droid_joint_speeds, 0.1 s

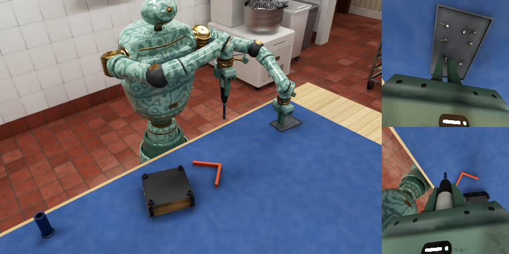R joints 104 -4 -74 73 141 -135 -127, 470 72 332, 0 0 -100, 97 -25 0, 30. L joints 69 60 -82 76 103 -81 -59, 496 451 15, 0 0 -100, 99 -15 0, 11. Torso joints 301. Base. Camera 1365 -722 1008, -67 46 -59, 59 81 -5

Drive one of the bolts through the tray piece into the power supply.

[0.00, 0.00, 0.00, 0.00, 0.00, 0.00, 0.00, 1.00, 0.00, 0.00, 0.00, 0.00, 0.00, 0.00, 0.00, 1.00, 0.000, 0.000, 0.000, 0.00]
